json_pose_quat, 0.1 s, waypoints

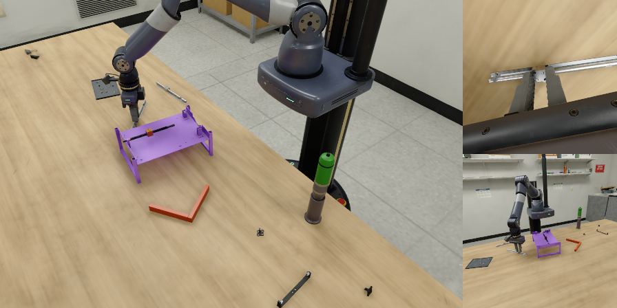R 533 -321 27, 1 0 -100, -57 -82 0, 18. Base. Camera 930 760 842, -45 -59 -67, -80 61 1
{"arm": {"position": [0.533, -0.321, 0.027], "rotation": [0.001, 0.954, -0.300, 0.004], "gripper": 0.018}, "base": [0.000, 0.000, 0.000]}

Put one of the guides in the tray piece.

{"arm": {"position": [0.534, -0.319, 0.047], "rotation": [0.000, 0.953, -0.303, -0.001], "gripper": 0.000}}
